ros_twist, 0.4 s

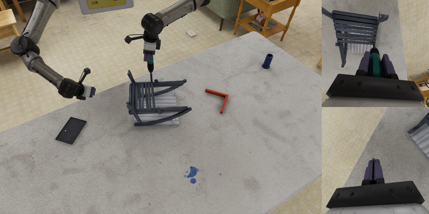R 490 -172 113, -46 49 -74, 63 77 12, 2. L 522 133 301, -5 -16 -99, -97 26 0, 30. Base. Camera 1458 -31 1064, -62 14 -77, 25 97 -2

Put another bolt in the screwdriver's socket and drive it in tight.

right_twist: {linear: {x: 0.000, y: 0.022, z: 0.013}, angular: {x: -0.08, y: 0.28, z: -0.20}}
right_gripper: {position: 0.004}
left_twist: {linear: {x: 0.000, y: 0.000, z: 0.000}, angular: {x: 0.00, y: 0.00, z: 0.00}}
left_gripper: {position: 0.000}
cmd_vel: {linear: {x: 0.000, y: 0.000}, angular: {z: 0.000}}
